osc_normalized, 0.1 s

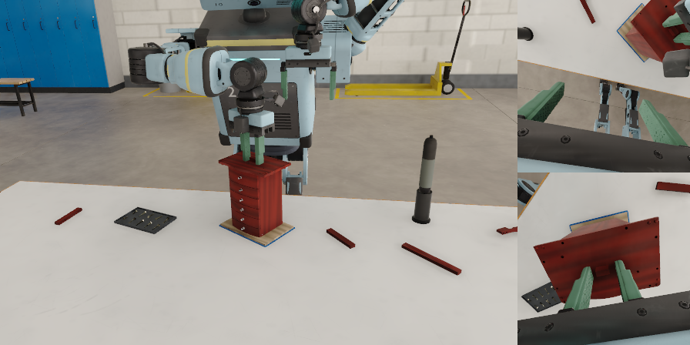R 483 64 202, 0 1 -100, 51 86 1, 34. L 356 190 334, 0 0 -100, 0 -100 0, 110. Base. Camera 1451 287 575, -90 -20 -38, -20 98 -4

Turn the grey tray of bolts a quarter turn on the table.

[-0.001, -0.003, 0.024, 0.000, 0.000, 0.000, 0.39, 0.000, 0.000, 0.000, 0.000, 0.000, 0.000, -1.00, 0.000, 0.000, 0.000]
